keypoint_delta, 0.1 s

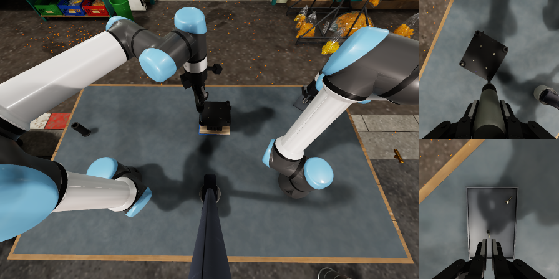R 586 792 644, 0 100 0, 75 0 -66, 8. L -43 521 439, 1 100 1, 46 0 -89, 36. Camera 842, 0 90 43, 100 0 0

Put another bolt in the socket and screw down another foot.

R500500500497500503503500497 L500503500496500508504500492
